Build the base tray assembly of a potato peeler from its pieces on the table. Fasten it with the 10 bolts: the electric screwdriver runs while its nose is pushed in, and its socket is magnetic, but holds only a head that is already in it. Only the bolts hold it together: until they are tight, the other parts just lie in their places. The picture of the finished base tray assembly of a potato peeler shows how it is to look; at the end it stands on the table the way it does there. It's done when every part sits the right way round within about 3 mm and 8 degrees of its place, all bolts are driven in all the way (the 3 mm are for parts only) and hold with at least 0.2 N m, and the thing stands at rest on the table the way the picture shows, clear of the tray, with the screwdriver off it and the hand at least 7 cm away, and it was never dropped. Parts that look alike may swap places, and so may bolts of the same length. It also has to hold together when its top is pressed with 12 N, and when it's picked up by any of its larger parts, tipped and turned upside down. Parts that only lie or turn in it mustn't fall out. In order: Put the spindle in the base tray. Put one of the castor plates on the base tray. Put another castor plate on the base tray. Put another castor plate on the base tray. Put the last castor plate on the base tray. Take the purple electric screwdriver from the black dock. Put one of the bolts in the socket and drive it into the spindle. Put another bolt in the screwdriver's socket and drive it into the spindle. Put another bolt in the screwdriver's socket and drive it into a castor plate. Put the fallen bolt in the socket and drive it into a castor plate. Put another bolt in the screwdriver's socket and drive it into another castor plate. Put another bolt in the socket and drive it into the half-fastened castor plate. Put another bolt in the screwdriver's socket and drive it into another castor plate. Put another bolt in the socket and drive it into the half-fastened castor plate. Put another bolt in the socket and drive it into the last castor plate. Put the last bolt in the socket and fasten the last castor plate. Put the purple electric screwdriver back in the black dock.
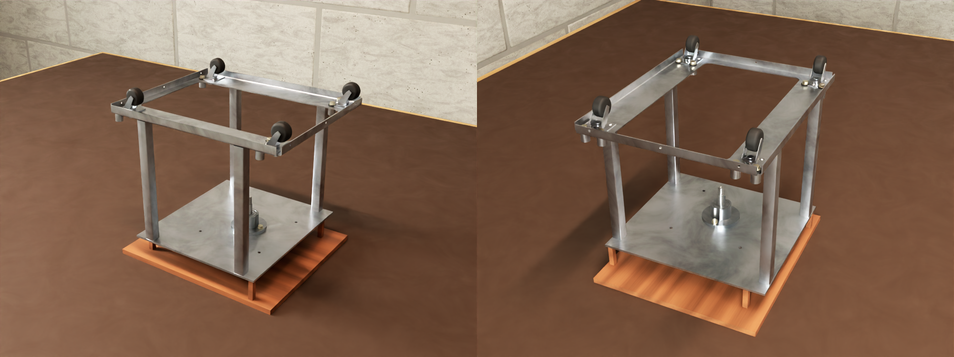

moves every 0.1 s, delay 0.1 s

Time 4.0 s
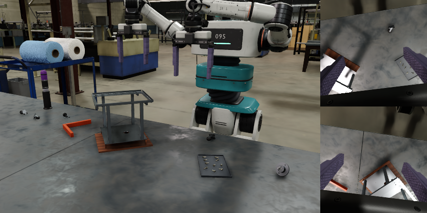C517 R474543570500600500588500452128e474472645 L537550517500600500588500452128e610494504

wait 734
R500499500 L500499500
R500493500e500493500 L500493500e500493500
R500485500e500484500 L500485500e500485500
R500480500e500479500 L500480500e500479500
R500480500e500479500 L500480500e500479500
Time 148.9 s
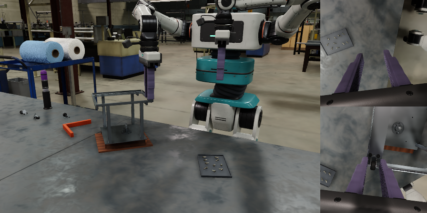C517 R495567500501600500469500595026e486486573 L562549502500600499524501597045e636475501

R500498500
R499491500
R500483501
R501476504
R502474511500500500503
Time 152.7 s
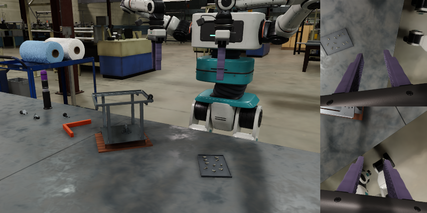C517 R501549563501600500470500595044e465474629 L562549502500600499524501597045e636475501

R493499516500504500500 L484499508500504500500 B473501463
R492499520500505500500 L480499510499505500500 B464502451
R493500520500505500500 L481499510499505500500 B457502442
R495499517500505500500 L484499510500505500500 B452503435
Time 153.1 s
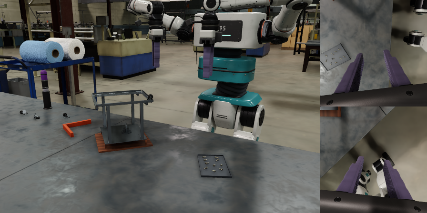C517 R500549594501600500488500599044e479477671 L548549522500600499542500591045e619475512

R497499515500504501500 L487500510500504500500 B448503430
R499500511500503501500 L491500508500503501500 B446504427
R500500508 L494499505500502501500 B447504428
L498500501 B449503431
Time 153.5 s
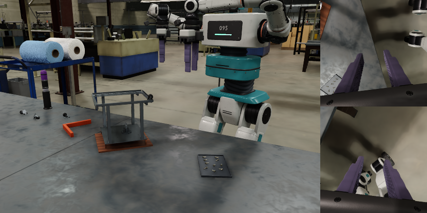C517 R510549634500600499513501599044e501480709 L539549553500600500563500578045e608476526

R500500497 L502501497 B454503437
R499500492501499500500 L505501494500498500500 B460502445
R499500487501497500500 L507500489500497500500 B467502455
R498500484500496500500 L509500485500496500500 B475501466
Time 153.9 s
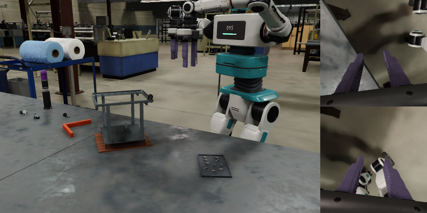C517 R530549669500600500533500594044e539479745 L542549584500600499577500564045e604475543

R497500482500495500500 L511500483501495500500 B485500479
R496500480500495499500 L511501482501495500500 B496500492
R496501481500495499500 L510502483500495500500 B505500494
R498501488 L506501489 B513500486
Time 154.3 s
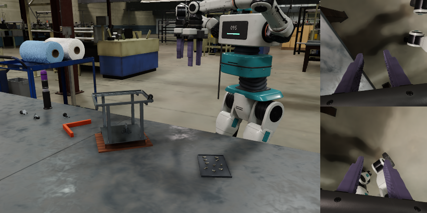C517 R535549671500600499532501595044e543475745 L548548586499600500577501564045e608476541

R500500501500500500500 L499500501500501499500 B520499476
R501500511500503500500 L493500510500503499500 B527499466
R501501514500504500500 L490501513500503500500 B534499457
R503501512500504500500 L491501512500504500500 B541498449
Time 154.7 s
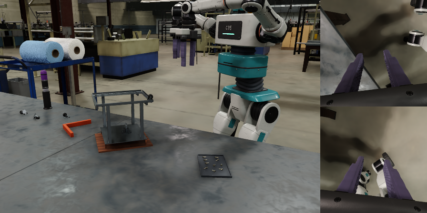C517 R529549673500600500538500593044e542475747 L536549587500600500581500559045e593476540

R504500511500504500500 L493500511500504500500e492497512 B546497442
R504501512500503500500 L494500512500503500500 B551497436
R504501510500503500500 L495500511500503500500 B556497431
R504500507500503499500 L496501509500503500500 B559496427
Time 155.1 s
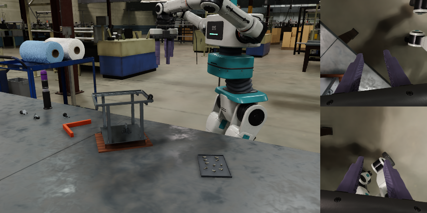C517 R517549690500600499558501581044e545479760 L504549604500600500592501539045e552475547

R503500506500502499500 L497500507500502500500 B561495424
R503500506500502500500 L499500507500502500500 B563495422
R503500504 L500500505 B563495421
L499500502 B563496422
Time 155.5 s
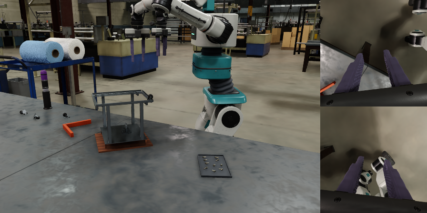C517 R504549712500600499580501560044e551482774 L466549635500600500600500510045e490476570

B561496424
R499500499 L500500499 B558496427
R498500499500499500500 L501500497500499501500 B555496432
R496500498500498500500 L500499494500498501500 B551497437
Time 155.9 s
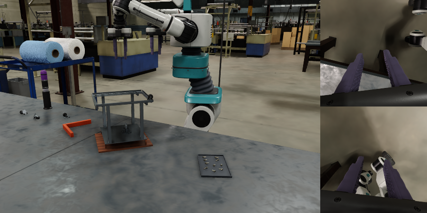C517 R497549730500600499591501542044e554481779 L443549662500600500599500489045e459476589

R494500496501498500500 L498499492500498500500 B545498444
R493499495501497500500 L498500491500498500500 B539498451
R492499495500497500500e490490496 L499500489500497500500 B533499459
R491500496500497500500 L498499488500497500500 B526499467
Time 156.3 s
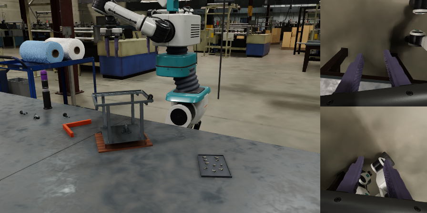C517 R490549745500600500596500529044e555479784 L428549686500600500597500474045e431475611

R489500495500497500500 L496499487500496500500 B519500477
R488499494500496500500 L496500485500496500500 B511500487
R487499493500495500500 L495500484501496500500 B505500497
R487500492500496500500 L495500483501496500500 B506500507
